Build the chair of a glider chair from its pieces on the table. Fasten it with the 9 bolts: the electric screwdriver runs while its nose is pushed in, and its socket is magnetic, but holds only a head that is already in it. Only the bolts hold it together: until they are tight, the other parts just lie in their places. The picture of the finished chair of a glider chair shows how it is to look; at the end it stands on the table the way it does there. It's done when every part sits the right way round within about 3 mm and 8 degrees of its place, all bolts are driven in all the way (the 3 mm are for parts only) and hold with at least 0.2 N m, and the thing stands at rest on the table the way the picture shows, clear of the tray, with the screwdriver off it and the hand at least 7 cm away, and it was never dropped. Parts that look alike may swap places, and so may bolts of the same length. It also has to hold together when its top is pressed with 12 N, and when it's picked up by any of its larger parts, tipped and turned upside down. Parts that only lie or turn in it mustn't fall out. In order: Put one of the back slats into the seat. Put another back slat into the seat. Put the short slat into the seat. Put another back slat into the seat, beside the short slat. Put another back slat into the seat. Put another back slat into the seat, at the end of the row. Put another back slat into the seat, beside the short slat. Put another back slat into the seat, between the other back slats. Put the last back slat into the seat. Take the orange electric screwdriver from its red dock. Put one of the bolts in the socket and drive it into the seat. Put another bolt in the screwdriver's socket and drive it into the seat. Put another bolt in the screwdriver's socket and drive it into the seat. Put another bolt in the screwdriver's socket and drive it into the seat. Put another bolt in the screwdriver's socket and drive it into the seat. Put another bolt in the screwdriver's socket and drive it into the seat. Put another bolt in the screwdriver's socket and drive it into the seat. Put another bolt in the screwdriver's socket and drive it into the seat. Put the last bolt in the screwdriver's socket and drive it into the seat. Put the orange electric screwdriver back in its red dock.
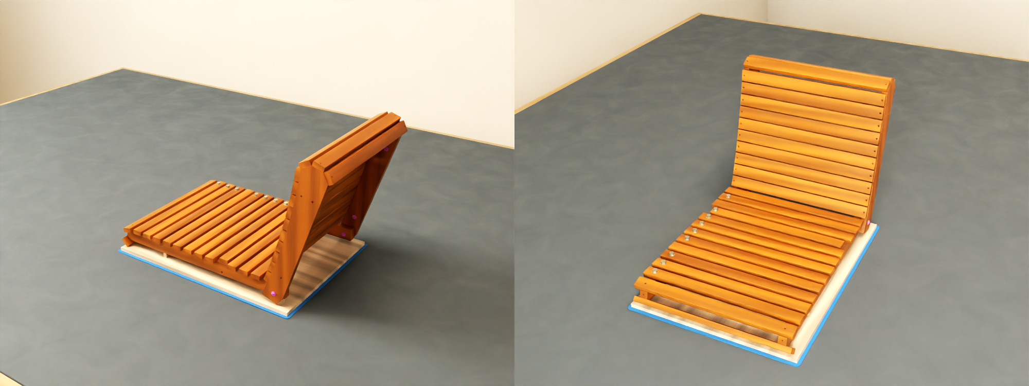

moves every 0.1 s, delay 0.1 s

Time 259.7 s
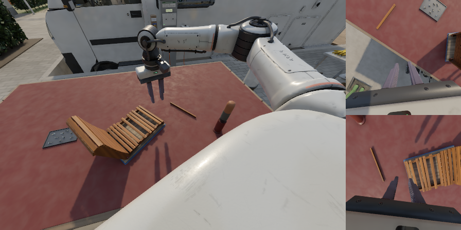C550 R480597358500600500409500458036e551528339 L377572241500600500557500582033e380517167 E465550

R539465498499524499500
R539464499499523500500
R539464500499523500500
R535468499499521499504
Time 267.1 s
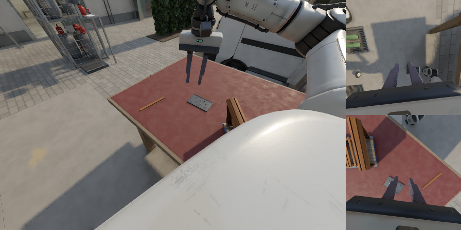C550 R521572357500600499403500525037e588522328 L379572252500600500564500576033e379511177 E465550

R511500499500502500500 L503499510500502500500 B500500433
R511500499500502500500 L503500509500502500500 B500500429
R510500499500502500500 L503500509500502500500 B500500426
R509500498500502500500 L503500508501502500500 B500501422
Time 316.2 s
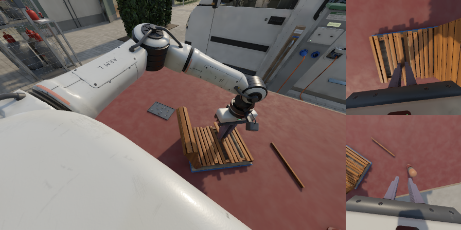C550 R619572241500600500558500418032e618526169 L554620317500600500401500487013e484529329 E535550

hold
L500500500
hold
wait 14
L499502500
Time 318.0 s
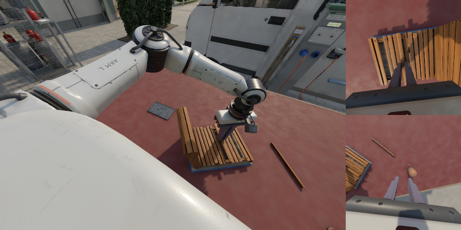C550 R619573241500600500558500418032e618526169 L554621317500600500401500488013e484530329 E535550

L498505499
L498507499
L499507500
L500505500
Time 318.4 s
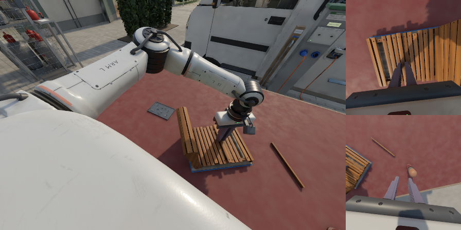C550 R619573241500600500558500418032e618526169 L553623316500600500401500488013e483531329 E535550

L500503500
hold
hold
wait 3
L500500500501500500515
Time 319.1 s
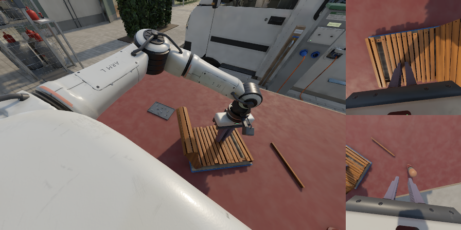C550 R619573241500600500558500418032e618526169 L553624317500600500401500488013e484532329 E535550

L500500500501500500505
hold
hold
hold
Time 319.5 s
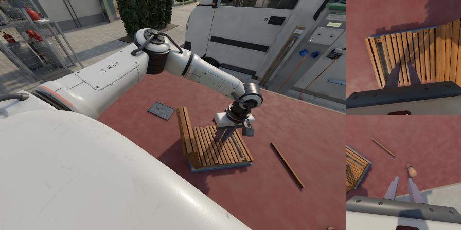C550 R619573241500600500558500418032e618526169 L553624317500600501401500488020e484531329 E535550

hold
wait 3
L500498501
L500496501500500500509
L499492503
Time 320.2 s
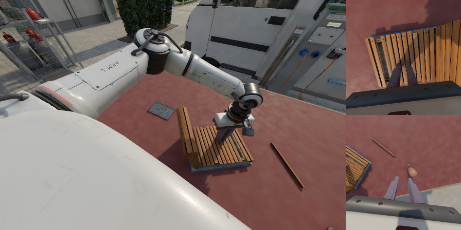C550 R619573241500600500558500418032e618526169 L553624317500600501401500488018e484531329 E535550

L499488506500500500515
L499488508
L499491507
L499495504
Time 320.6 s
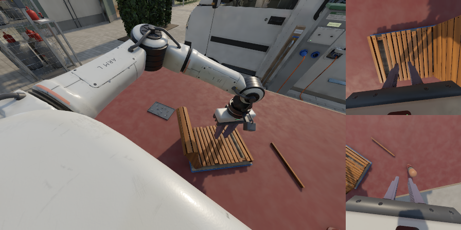C550 R619573241500600500558500418032e618526169 L553619319500600501401500488033e482529329 E535550

L500498501
hold
hold
L500500500
hold
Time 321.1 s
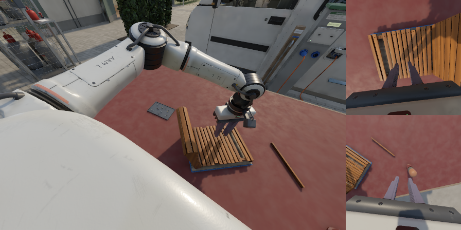C550 R619573241500600500558500418032e618526169 L553618320500600501401500488033e482529329 E535550

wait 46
E497500
E479500
E449500
E417500
E396500
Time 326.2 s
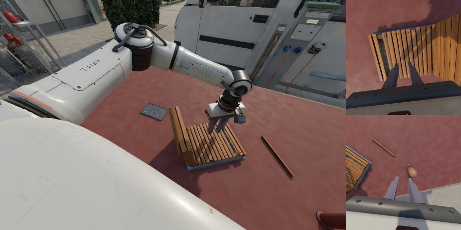C550 R615573261500600500571500430032e627526191 L537618328500600501404500471033e465529325 E525550

E394500
E411500
E443500
hold
